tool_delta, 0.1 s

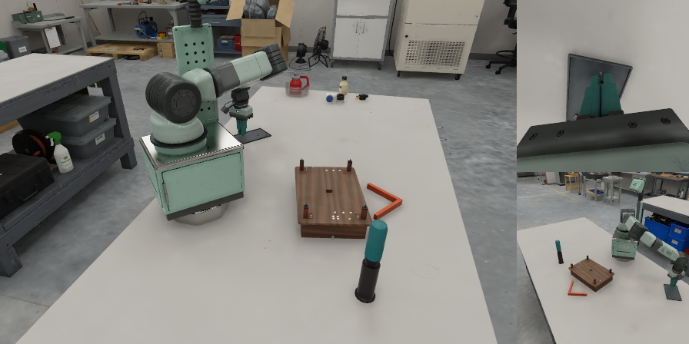R -86 665 1436, 0 100 1, -81 0 58, 6. Camera 697, -1 52 85, 100 2 0

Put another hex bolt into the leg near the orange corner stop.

R509474480500500509494
